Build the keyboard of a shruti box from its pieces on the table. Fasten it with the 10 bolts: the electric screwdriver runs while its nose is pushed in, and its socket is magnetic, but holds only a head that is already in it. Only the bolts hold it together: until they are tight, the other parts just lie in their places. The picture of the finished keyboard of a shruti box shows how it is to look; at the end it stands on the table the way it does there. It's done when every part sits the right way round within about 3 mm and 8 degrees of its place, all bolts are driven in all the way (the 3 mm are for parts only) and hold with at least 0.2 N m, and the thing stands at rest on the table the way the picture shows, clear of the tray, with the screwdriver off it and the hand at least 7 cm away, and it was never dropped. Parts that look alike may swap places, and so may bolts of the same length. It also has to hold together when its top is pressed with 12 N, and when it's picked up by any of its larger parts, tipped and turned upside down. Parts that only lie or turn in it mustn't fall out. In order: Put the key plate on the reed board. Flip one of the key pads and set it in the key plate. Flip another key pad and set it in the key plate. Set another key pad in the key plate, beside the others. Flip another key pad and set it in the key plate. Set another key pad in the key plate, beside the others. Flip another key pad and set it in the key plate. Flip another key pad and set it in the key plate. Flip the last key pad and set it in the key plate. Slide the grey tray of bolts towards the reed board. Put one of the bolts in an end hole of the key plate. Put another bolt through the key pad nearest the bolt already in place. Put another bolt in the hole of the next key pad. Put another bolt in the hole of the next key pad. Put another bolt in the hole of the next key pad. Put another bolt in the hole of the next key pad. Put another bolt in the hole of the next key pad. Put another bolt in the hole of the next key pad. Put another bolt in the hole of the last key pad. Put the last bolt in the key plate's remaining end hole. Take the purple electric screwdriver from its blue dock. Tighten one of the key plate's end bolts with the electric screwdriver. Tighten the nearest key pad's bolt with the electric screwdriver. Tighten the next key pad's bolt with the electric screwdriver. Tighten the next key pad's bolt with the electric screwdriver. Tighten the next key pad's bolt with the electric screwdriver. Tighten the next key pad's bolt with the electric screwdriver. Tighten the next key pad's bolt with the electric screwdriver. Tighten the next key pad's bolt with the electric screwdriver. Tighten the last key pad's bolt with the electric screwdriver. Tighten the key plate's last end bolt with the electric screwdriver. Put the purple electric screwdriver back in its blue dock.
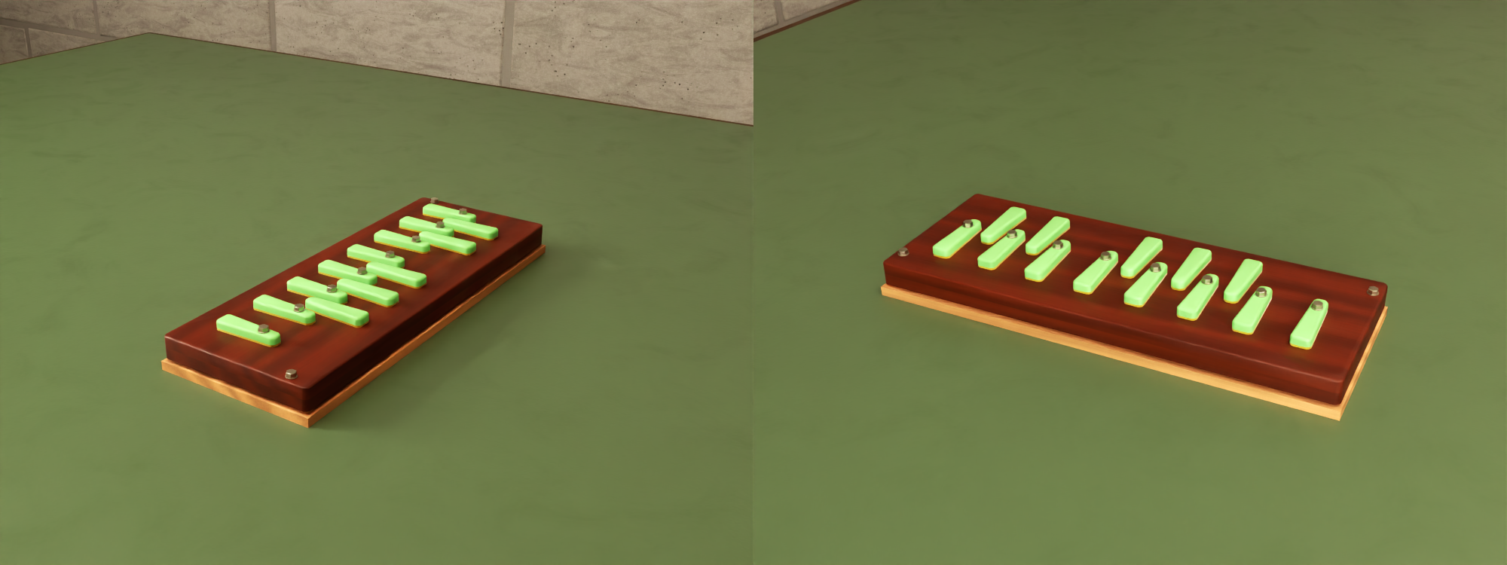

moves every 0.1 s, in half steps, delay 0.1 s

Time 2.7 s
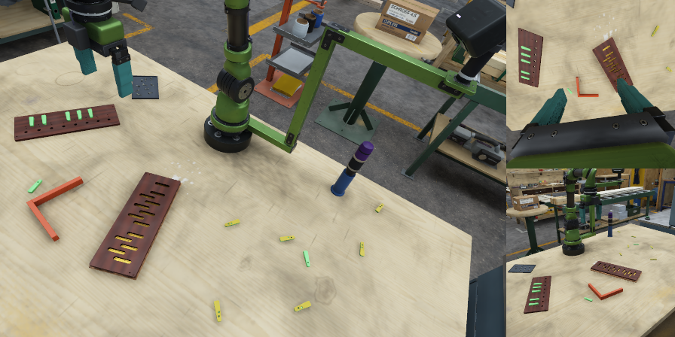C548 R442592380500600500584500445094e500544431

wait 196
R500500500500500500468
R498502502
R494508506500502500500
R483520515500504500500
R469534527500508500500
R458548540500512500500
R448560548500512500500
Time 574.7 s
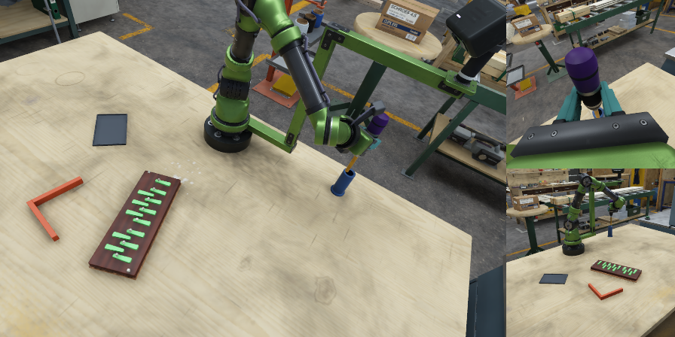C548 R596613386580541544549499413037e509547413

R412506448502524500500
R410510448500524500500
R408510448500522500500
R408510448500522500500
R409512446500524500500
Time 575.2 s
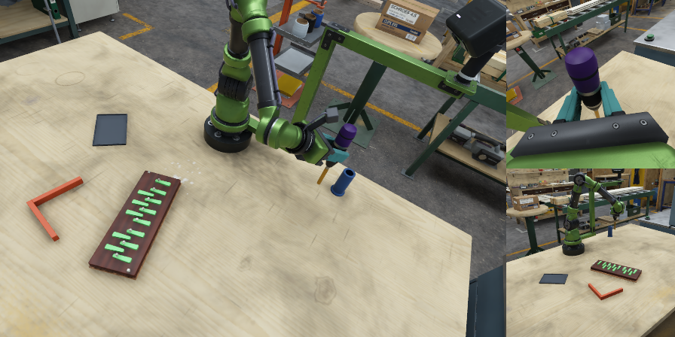C548 R574615373587541528530500405037e505546418

R409512446500524500500
R410512448500524500500
R409510446500524500500
R407510444500524500500
R407510444500524500500
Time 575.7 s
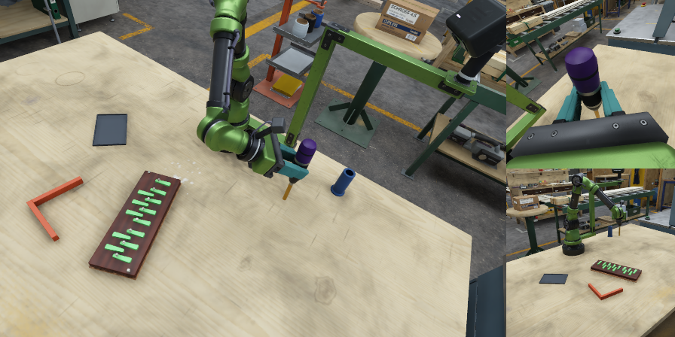C548 R546618357591541505505500400037e497548415

R407510446500524500500
R408510448500524500500
R408512448500524500500
R410512448500524500500
R410510450500526500500
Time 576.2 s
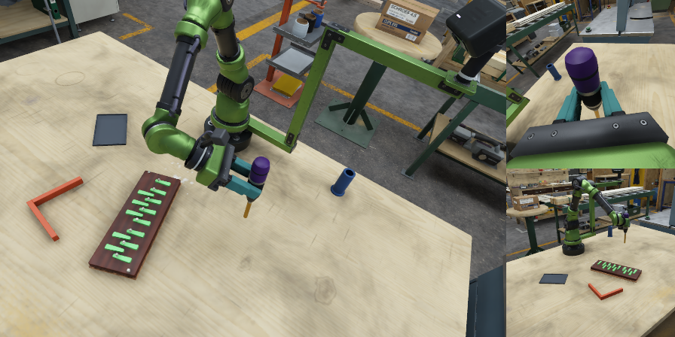C548 R523621344590541486485500401037e489551411

R408508450500526500500
R406508448500524500500
R406508448498524500500
R408508448498524498500
R407508446500526498500
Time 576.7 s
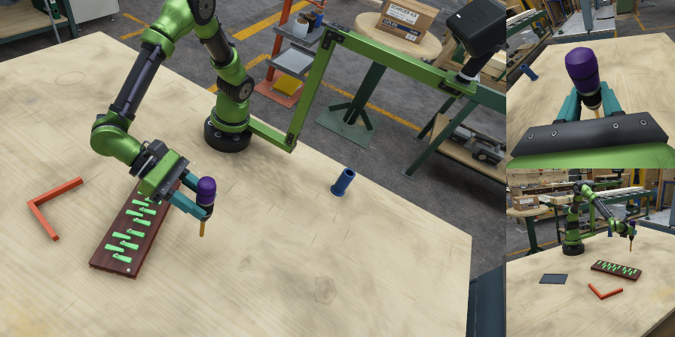C548 R494625328584541464460500408037e477559405

R405510444500526500500
R405508444500524500500
R405506444500524500500
R412510450498524500500
R424514459498520500500
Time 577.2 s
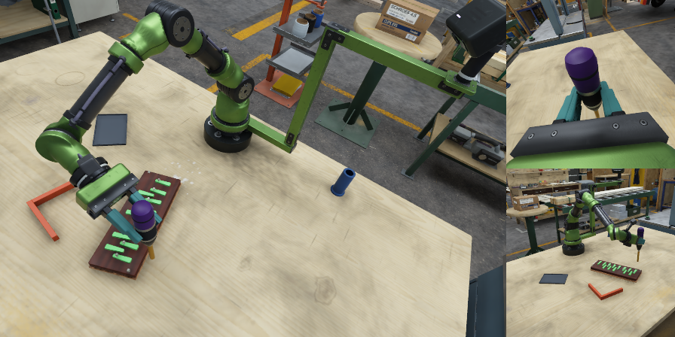C548 R471627315575541448442501418037e470567399

R447516472500514500500
R471516483498508500500
R490512492498504500500
R498506498
R500500500
